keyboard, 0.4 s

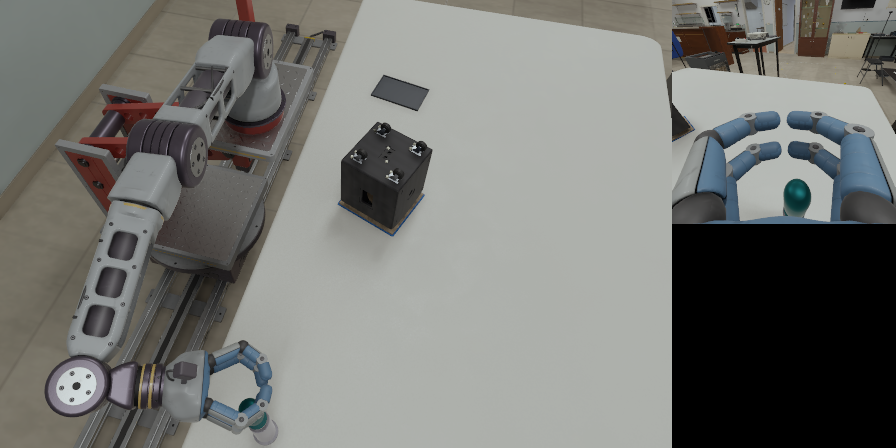R -96 729 187, 96 27 7, 7 0 -100, 5, tips 19 -11 130, 18 11 131, -18 11 130, -18 -11 130. Base. Camera 1001, 0 84 54, 100 0 0

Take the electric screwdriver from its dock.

B 1 -55 0.0
